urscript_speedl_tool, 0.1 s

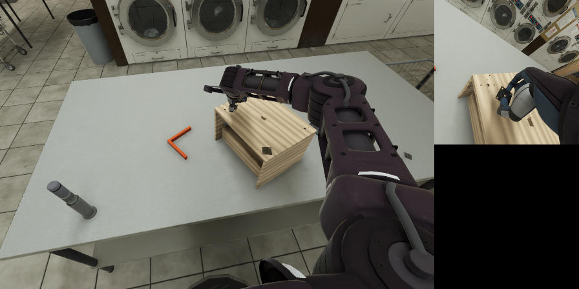R 59 507 577, 0 100 -1, 28 1 96, 8, tips 14 25 91, 15 54 91, 5 38 53, -8 36 47, -18 35 43. Base. Head -26 51. Camera 735, 0 78 62, 100 0 0

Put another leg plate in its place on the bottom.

speedl(in_tool([0.038, 0.044, 0.060, 0.02, -0.01, 0.19]), a=5)
rq_move(255)
set_thumb([0.000, 0.000, 0.000])
set_index([0.000, 0.000, 0.000])
set_middle([0.000, 0.000, 0.000])
set_ring([0.000, 0.000, 0.000])
set_little([0.000, 0.000, 0.000])
set_base([0.000, 0.000, 0.00])
set_head([0.00, 0.00])
